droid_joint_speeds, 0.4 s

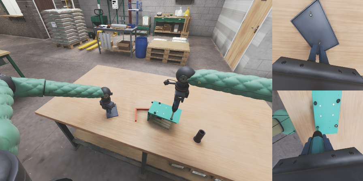R joints 88 36 -95 114 -95 85 -11, 681 -51 270, 0 0 -100, 100 -1 0, 34. L joints 77 66 -108 106 76 -63 -146, 666 442 35, 0 0 -100, -18 -98 0, 11. Torso joints 760. Base. Camera 145 30 771, 74 24 -63, 31 -95 0

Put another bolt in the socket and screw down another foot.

[0.00, 0.00, 0.00, 0.00, 0.00, 0.00, 0.00, 1.00, -0.03, -0.05, -0.01, -0.04, -0.03, 0.02, -0.16, 0.90, 0.000, 0.000, 0.000, 0.000]
